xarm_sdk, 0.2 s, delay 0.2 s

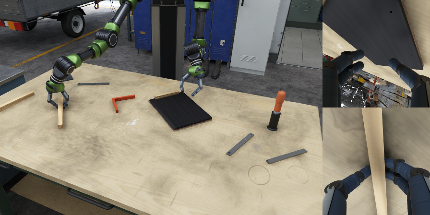R 698 -558 18, 0 0 -100, -36 93 1, 16, tips 0 -14 144, 12 19 146, -12 19 146. L 635 134 91, 58 -36 -73, 20 93 -30, 43, tips 0 31 146, 12 -29 146, -12 -29 147. Base. Camera 1880 69 764, -85 -5 -53, -6 100 0
right.set_servo_cartesian([698.3, -557.5, 18.1, 179.7, 0.0, -159.2])
right.set_gripper_position(108)
right.move_thumb(0.0, -14.4, 144.0)
right.move_index(11.5, 18.7, 146.3)
right.move_middle(-11.5, 18.8, 146.3)
left.set_servo_cartesian([634.6, 134.4, 90.8, -157.9, 38.0, -178.1])
left.set_gripper_position(289)
left.move_thumb(0.0, 30.9, 145.9)
left.move_index(11.5, -29.0, 146.5)
left.move_middle(-11.5, -29.1, 146.6)
base.move(0.0, 0.0, 0.0)

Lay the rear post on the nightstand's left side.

right.set_servo_cartesian([698.2, -557.1, 31.4, 179.7, 0.0, -159.1])
right.set_gripper_position(9)
right.move_thumb(0.0, 5.5, 134.8)
right.move_index(11.5, 0.7, 139.3)
right.move_middle(-11.5, -0.3, 139.3)
left.set_servo_cartesian([637.8, 130.1, 94.6, -154.0, 38.5, -174.1])
left.set_gripper_position(301)
left.move_thumb(0.0, 31.2, 145.9)
left.move_index(11.5, -30.0, 146.5)
left.move_middle(-11.5, -30.1, 146.6)
base.move(0.1, 0.2, 0.0)
